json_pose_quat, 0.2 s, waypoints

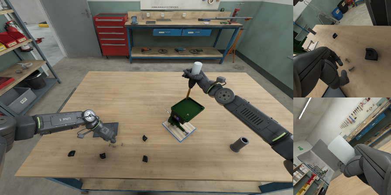R 630 -188 366, 34 94 2, 94 -34 9, 0, tips 15 45 98, 17 47 105, 4 36 100, -11 44 104, -24 55 92. L 439 214 25, 1 0 -100, 30 95 0, 6, tips 14 -26 90, 15 -53 92, 5 -36 62, -8 -34 55, -18 -33 50. Base. Camera 137 0 671, 72 0 -69, 0 -100 0
{"right": {"position": [0.630, -0.188, 0.366], "rotation": [0.383, -0.554, -0.429, -0.601], "gripper": 0.000, "thumb": [0.015, 0.045, 0.098], "index": [0.017, 0.047, 0.105], "middle": [0.004, 0.036, 0.100], "ring": [-0.011, 0.044, 0.104], "little": [-0.024, 0.055, 0.092]}, "left": {"position": [0.439, 0.214, 0.025], "rotation": [0.003, 0.154, 0.988, 0.000], "gripper": 0.006, "thumb": [0.014, -0.026, 0.090], "index": [0.015, -0.053, 0.092], "middle": [0.005, -0.036, 0.062], "ring": [-0.008, -0.034, 0.055], "little": [-0.018, -0.033, 0.050]}, "base": [0.000, 0.000, 0.000]}

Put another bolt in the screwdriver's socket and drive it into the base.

{"right": {"position": [0.629, -0.186, 0.362], "rotation": [0.387, -0.557, -0.426, -0.599], "thumb": [0.023, 0.073, 0.075], "index": [0.016, 0.017, 0.087], "middle": [0.004, 0.037, 0.099], "little": [-0.024, 0.054, 0.092]}, "left": {"position": [0.438, 0.214, 0.024], "rotation": [0.002, 0.151, 0.988, 0.000], "index": [0.015, -0.054, 0.092], "middle": [0.005, -0.037, 0.061]}, "base": [0.000, 0.001, 0.000]}
